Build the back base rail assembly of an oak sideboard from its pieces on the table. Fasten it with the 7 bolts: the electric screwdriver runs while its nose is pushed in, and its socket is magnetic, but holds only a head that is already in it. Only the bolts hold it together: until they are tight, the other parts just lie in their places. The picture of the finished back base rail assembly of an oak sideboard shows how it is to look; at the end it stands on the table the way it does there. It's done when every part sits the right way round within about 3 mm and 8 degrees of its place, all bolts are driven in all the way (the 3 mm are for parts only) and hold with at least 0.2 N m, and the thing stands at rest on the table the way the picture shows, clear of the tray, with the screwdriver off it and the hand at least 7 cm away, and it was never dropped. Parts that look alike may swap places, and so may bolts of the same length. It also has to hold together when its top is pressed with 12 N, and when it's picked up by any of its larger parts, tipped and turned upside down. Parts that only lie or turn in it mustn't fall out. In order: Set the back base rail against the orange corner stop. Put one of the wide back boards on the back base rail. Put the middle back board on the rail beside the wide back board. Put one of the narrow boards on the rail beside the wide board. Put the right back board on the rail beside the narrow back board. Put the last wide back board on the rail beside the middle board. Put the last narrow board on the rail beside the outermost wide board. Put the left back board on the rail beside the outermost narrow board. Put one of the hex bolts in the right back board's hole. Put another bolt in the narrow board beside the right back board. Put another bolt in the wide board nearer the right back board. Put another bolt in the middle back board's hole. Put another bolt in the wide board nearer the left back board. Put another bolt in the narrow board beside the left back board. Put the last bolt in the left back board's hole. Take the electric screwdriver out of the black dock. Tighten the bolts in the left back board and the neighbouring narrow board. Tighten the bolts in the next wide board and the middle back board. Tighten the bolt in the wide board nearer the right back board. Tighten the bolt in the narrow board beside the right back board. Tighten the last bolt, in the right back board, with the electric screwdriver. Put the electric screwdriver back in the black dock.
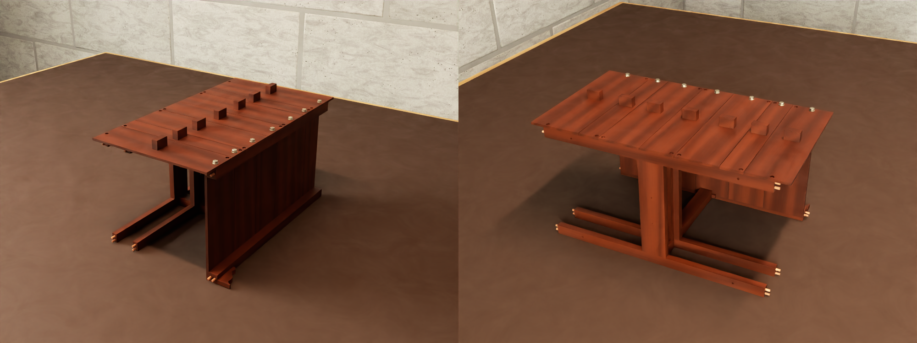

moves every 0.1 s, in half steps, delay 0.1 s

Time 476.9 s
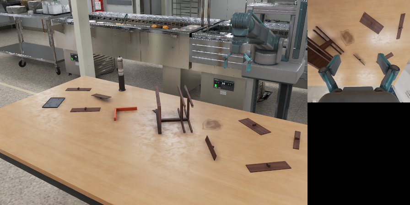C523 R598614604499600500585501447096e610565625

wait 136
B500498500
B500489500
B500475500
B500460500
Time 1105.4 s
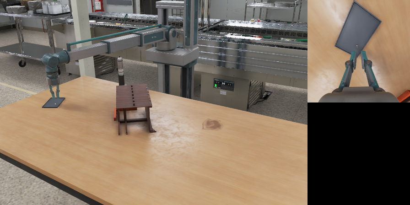C523 R347675681495599509586500551013e366618694

hold
hold
R500500500
hold
hold
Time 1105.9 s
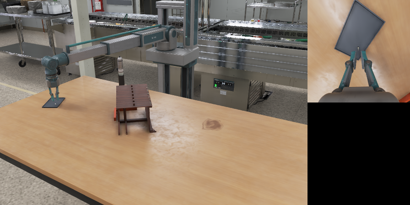C523 R346678681495600508586500550013e365621695

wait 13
R496508505
R492520512498500499500
R488530517
R486536519499500498500
R487536515
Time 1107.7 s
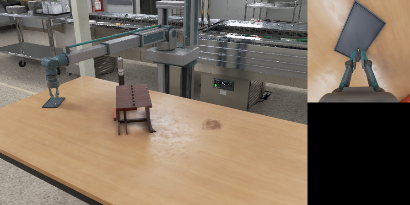C523 R345680682495600508586500550013e364623696

R490532512
R494526506
hold
R499510502
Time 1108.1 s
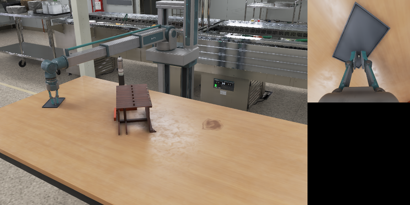C523 R343685684496600508586500550013e362627698

hold
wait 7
R500502500
hold
R500500500500500500494
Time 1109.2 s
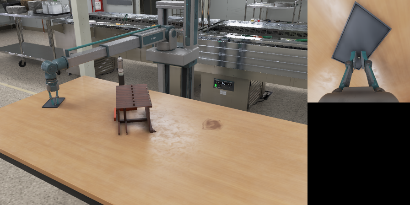C523 R343686684496600507586500550013e362628699

R500500500500500500494
R500500500500500500494
hold
hold
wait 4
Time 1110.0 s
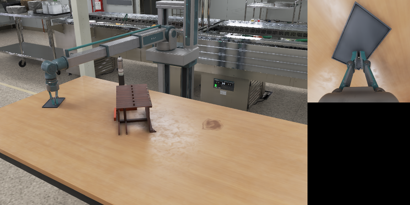C523 R343686684496600507586500550007e362628699

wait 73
R502484501501498502500
R503462505503498505500
R514432523511492518500
R527408550520486531500
R539392570530478547500
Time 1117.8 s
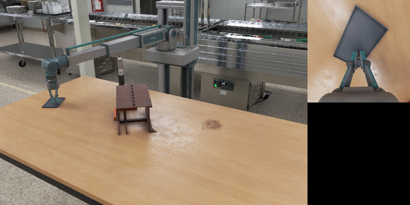C523 R343681685493599509586501551007e364624699

R545380585537472557500
R550378590540468560500
R549374592543466563500
R551376593543466563500
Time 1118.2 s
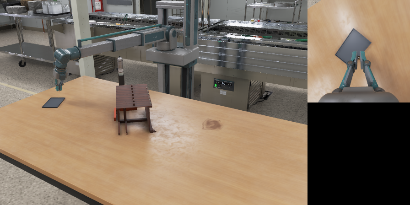C523 R350665696466592522576513563007e384613703

R552378591545464564500
R553378587546464562500
R553378587548462563500
R547390579546466556500
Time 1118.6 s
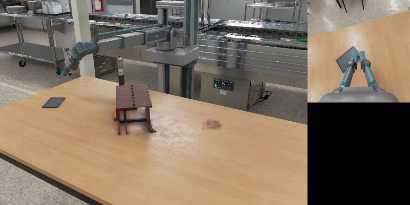C523 R356648708438573530560519578007e409608713

R540406569539470550500
R527436548527480533500
R517464528517488520500
hold
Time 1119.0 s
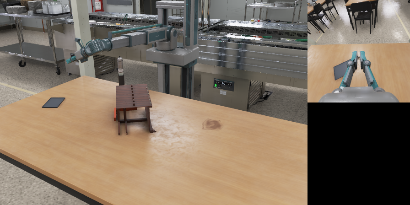C523 R364630721415542530539514591007e426608725

hold
R500500500501500502500
R500500500
hold
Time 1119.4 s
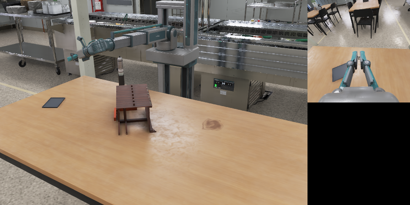C523 R365628723412538530536512592007e428609727

hold
hold
B500503500
B500510500
B501518500
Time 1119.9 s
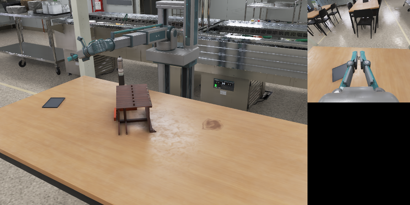C523 R365629722412537530537512592007e428609727

B501526500
B500534500
B500541500
B501548500
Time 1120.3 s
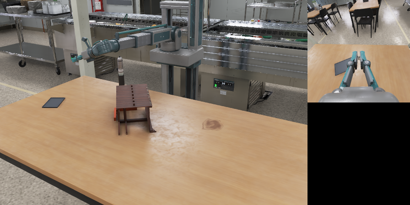C523 R375628716412538530537512592007e437609721

B502554500
B502559500
B501563500
B501567500
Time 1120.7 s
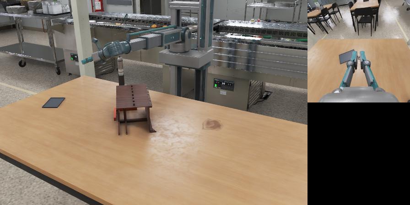C523 R394629704412537530537512592007e455609710

B501571500
B501574500
B502575500
B502575499
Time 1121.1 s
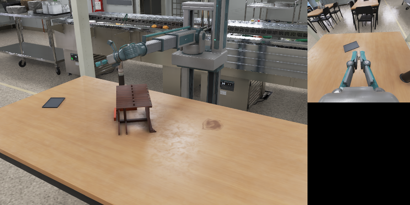C523 R420628688412537530537512592007e479609694

B501575499
B501574500
B502572500
B502569500
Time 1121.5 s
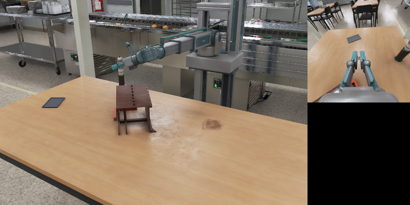C523 R446628671412537530537512592007e505609677

B501566500
B501561500
B501556500
B501550500
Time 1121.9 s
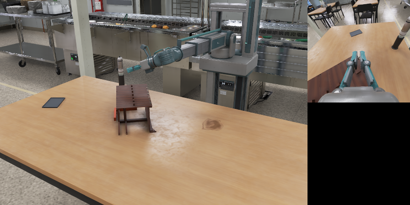C523 R468628657412537530537512592007e529609662

B501544500
B500537500
B500530500
B501522500
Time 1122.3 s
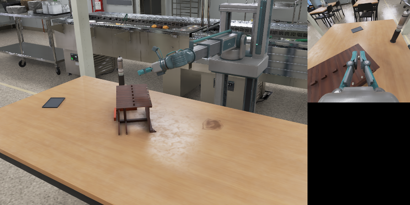C523 R481629648412537530537512592007e544609652

B501515500
hold
hold
hold
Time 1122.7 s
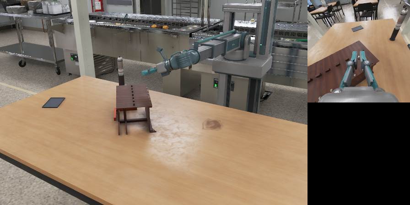C523 R487628644412537530537512592007e550609648

hold
hold
hold
hold
hold
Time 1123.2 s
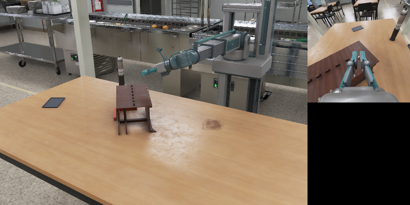C523 R487628645412537530537512592007e550609649

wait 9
R501502502501498502500
R509512511508494507500
R518524524514490515500
R528538538520484523500
R534546548525482528500
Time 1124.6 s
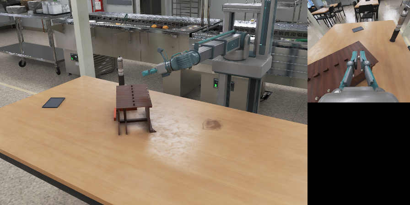C523 R488630646411534529534510593007e552612650

R531556549524482530500
R522558544521484527500
R505556533515488519500
R490548520
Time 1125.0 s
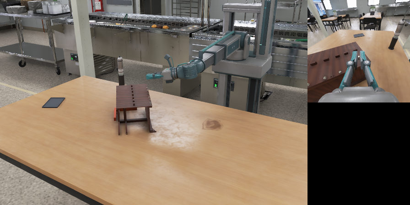C523 R492637653404517524525503597007e560627661

R484538512
R484530505
hold
R493510502
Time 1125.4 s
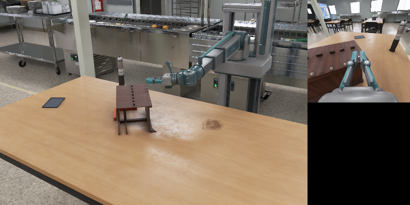C523 R491644655403512521522500598007e559635664

hold
hold
hold
hold
hold
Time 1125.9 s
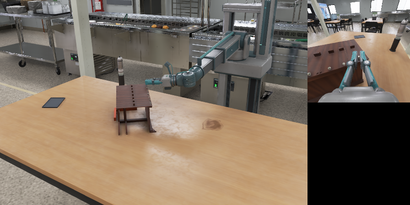C523 R490645656403512521522500598007e558636664

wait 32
R500502500
R498506501500498500500
R496510501500496500500
hold
R498508499
